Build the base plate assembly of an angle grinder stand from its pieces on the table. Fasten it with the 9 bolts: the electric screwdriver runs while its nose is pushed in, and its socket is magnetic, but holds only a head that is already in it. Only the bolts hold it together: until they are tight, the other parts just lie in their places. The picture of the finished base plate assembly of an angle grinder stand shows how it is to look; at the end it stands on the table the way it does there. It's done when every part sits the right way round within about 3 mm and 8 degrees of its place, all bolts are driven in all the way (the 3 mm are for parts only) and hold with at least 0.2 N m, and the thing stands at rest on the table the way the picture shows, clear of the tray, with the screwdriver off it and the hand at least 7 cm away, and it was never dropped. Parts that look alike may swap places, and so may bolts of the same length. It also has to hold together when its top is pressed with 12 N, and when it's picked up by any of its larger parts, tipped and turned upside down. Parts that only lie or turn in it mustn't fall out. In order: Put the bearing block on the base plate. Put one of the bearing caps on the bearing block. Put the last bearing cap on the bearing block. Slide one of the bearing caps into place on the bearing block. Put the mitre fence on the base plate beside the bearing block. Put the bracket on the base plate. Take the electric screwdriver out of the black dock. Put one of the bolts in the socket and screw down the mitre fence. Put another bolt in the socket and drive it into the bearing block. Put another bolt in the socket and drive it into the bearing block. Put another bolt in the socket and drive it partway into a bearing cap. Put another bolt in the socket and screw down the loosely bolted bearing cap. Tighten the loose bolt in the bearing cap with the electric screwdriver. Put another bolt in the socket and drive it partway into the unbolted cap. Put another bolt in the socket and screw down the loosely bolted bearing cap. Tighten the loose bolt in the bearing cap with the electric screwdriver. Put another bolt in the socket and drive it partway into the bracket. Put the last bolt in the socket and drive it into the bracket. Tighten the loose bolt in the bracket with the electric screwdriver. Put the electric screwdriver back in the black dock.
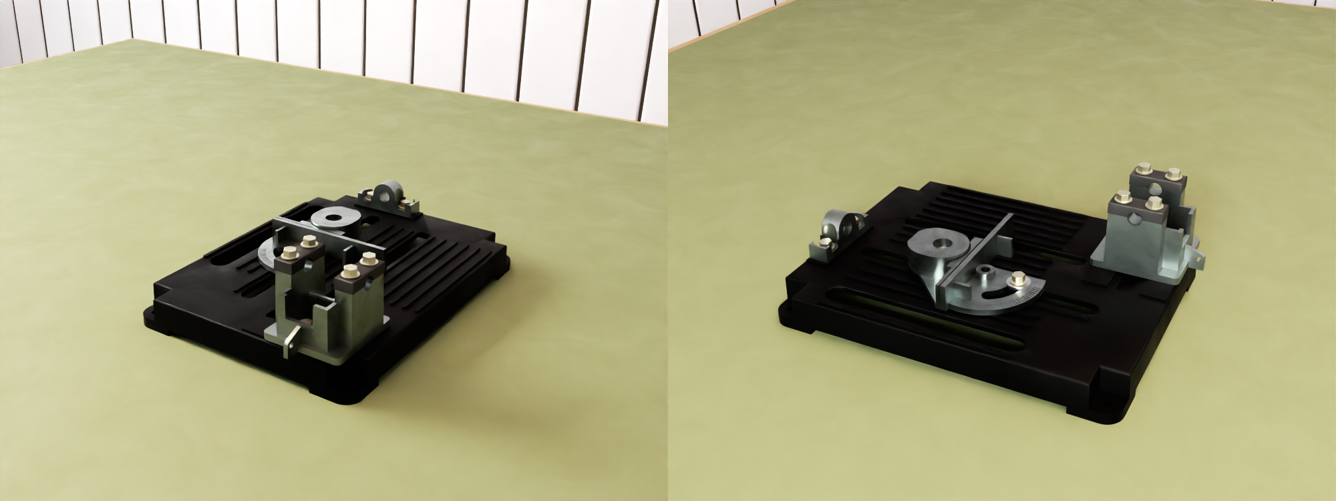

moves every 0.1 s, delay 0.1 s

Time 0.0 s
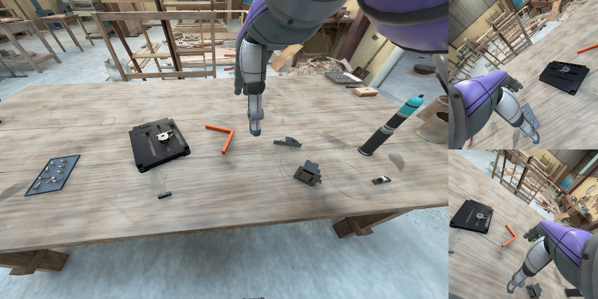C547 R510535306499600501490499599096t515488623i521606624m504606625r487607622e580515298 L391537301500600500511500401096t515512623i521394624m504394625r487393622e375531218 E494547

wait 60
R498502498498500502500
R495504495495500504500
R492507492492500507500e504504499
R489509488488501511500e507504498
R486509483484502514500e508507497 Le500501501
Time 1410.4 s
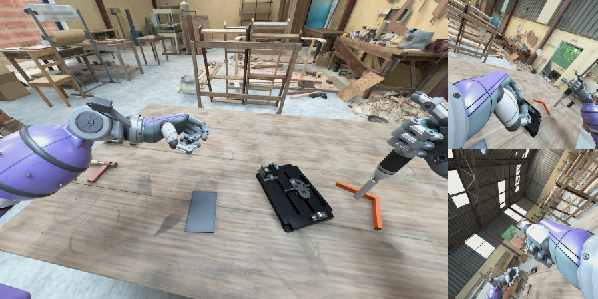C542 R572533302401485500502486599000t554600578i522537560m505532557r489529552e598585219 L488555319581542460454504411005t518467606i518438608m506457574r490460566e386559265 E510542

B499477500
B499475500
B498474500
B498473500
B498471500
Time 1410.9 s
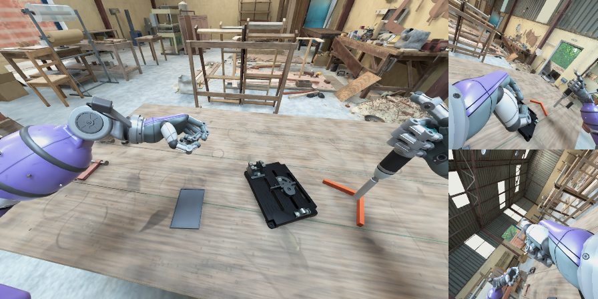C542 R573538299401485501503486599000t554600578i522537560m505532557r489529552e598590216 L490559317581542459453504412005t518467606i518438608m506457574r490460566e387564265 E510542

B498468500
B498467500
B498465500
B498465500
B498464501
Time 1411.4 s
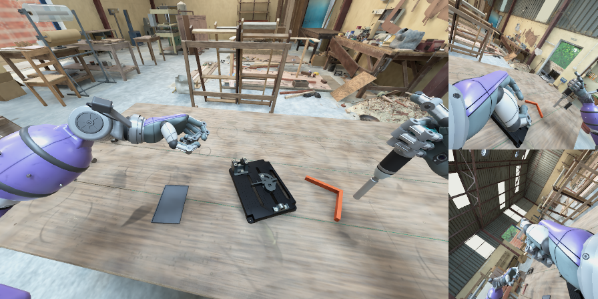C542 R574538303401485500502486599000t554600578i522537560m505532557r489529552e599590220 L490559320581542460454504411005t518467606i518438608m506457574r490460566e388564267 E510542

B498463501
B498462500
B498461500
B498460500
B497459500
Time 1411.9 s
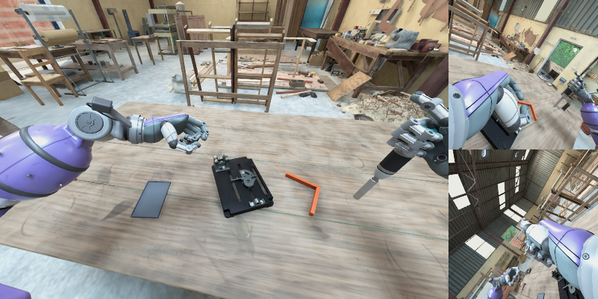C541 R577536303401485500502486599000t554600578i522537560m505532557r489529552e603588220 L493557319582542460454504411005t518467606i518438608m506457574r490460566e391562266 E510542

B497460500
B498460500
B498459500
B498459500
B497459500
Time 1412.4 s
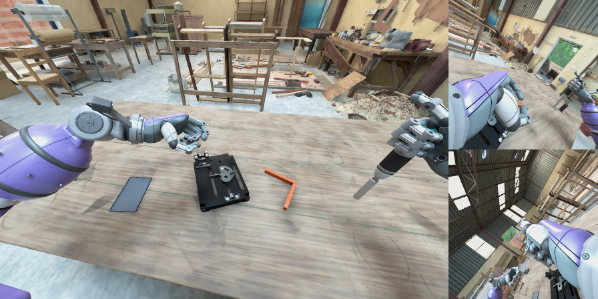C542 R576538301401485499502486599000t554600578i522537560m505532557r489529552e601590218 L492559317582542460455504411005t518467606i518438608m506457574r490460566e390563264 E510542

B497459500
B497459500
B498460500
B498462500
B498463500
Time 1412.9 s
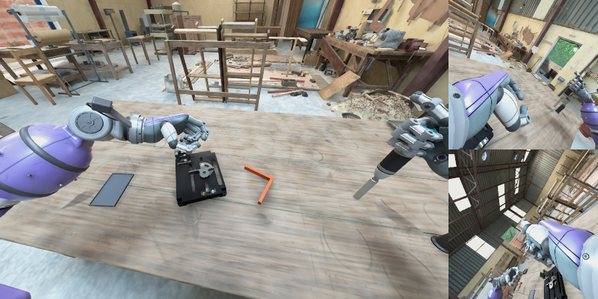C542 R572540303401485499501486599000t554600578i522537560m505532557r489529552e598592220 L488562318582542461455504411005t518467606i518438608m506457574r490460566e386566264 E510542

B498465500
B498465500
B498466500
B498468500
B498470500
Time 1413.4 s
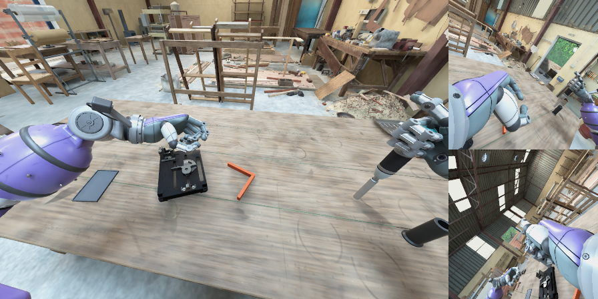C542 R573538303401485499502486599000t554600578i522537560m505532557r489529552e599589220 L489559319581542460454504411005t518467606i518438608m506457574r490460566e387563265 E510542

B498471501
B499472501
B499474500
B499476500
B498478500
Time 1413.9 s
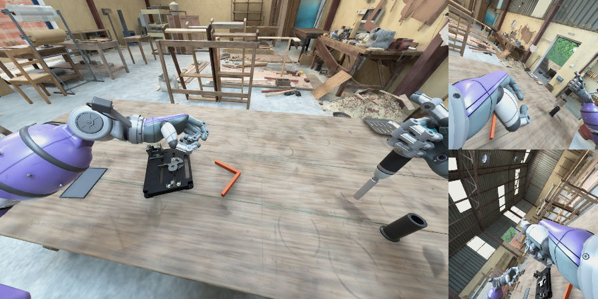C542 R573539301401485499501486599000t554600578i522537560m505532557r489529552e599590219 L489560317582542460455504411005t518467606i518438608m506457574r490460566e388564263 E510542

B498480500
B499482500
B500484500
B499487500
B499489500
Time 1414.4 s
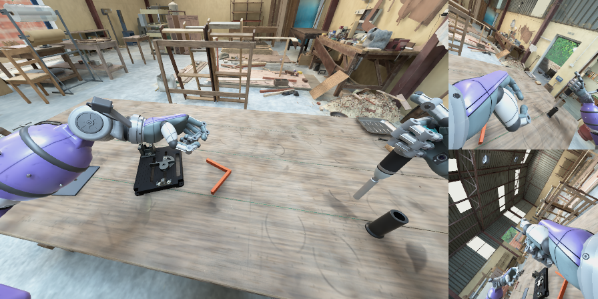C541 R573533301401485499501486599000t554600578i522537560m505532557r489529552e600585218 L489555317582542461455504411005t518467606i518438608m506457574r490460566e388559262 E510542

B499491500
B500494500
B500496500
hold
hold
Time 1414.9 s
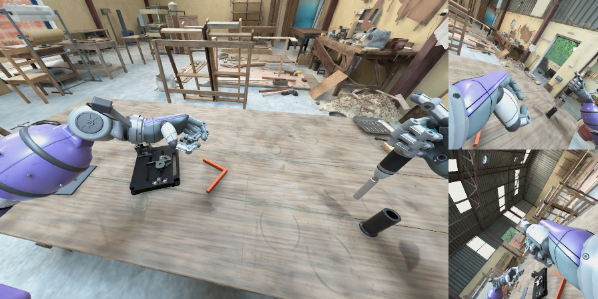C542 R576540303401485499501486599000t554600578i522537560m505532557r489529552e604591220 L492561319582542461455504411005t518467606i518438608m506457574r490460566e392565264 E510542

hold
hold
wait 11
E498499
E483498
E456496
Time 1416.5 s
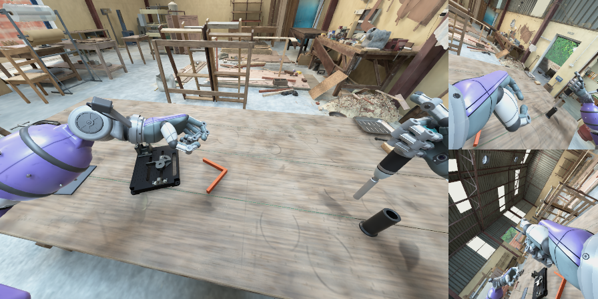C542 R576540303401485499501486599000t554600578i522537560m505532557r489529552e604591220 L492561319582542461455504411005t518467606i518438608m506457574r490460566e392565264 E510542

E422493
E390490
E368487
E360487
E365487
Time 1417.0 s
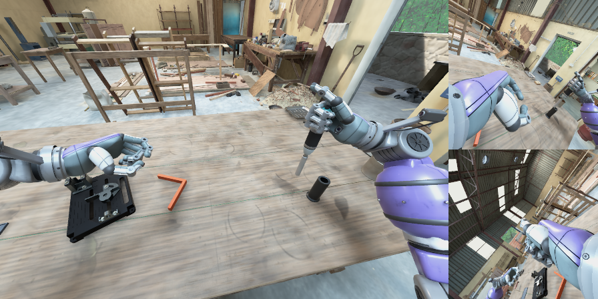C540 R544538322407485467469486594000t554600578i522537560m505532557r489529552e598590253 L459559310590542489487504401005t518467606i518438608m506457574r490460566e383564226 E486540

E383489
E414492
hold
hold
hold
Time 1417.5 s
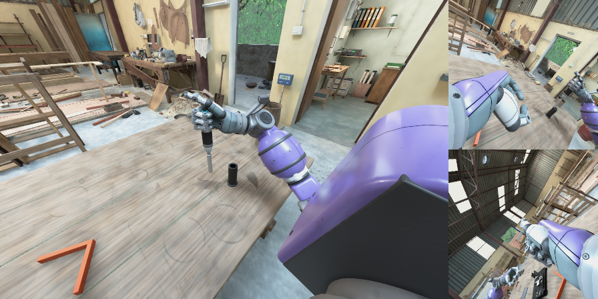C537 R478539332445485418419486557000t554600578i522537560m505532557r489529552e562590308 L417560272579542545548504412005t518467606i518438608m506457574r490460566e406564159 E453537

hold
hold
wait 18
R502500503501501500500
R507501512501504500500
R512501522501507500500
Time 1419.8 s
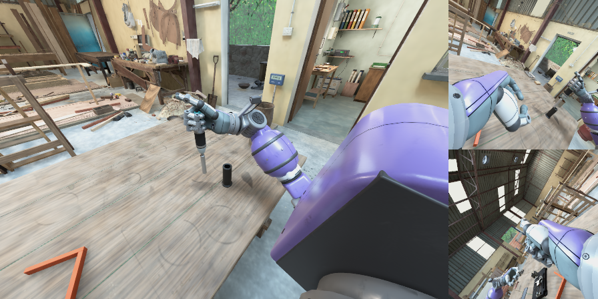C536 R480539328449485415416485553000t554600578i522537560m505532557r489529552e565590308 L422560265576542549553504415005t518467606i518438608m506457574r490460566e416564151 E452537

R518501531501509500500
R522501535501510500500
R525502536501511500500
R525504533501511500500
R521506526501509500500
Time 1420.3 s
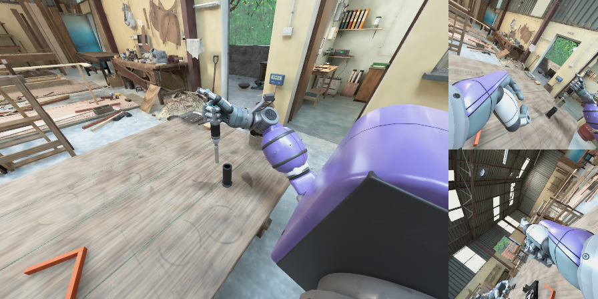C536 R489540345436486425427485566000t554600578i522537560m505532557r489529552e568589309 L422560265576542549553504415005t518467606i518438608m506457574r490460566e416564151 E452537

R516509519500506500500
R509513509500503500500
R503514503
hold
R500502500
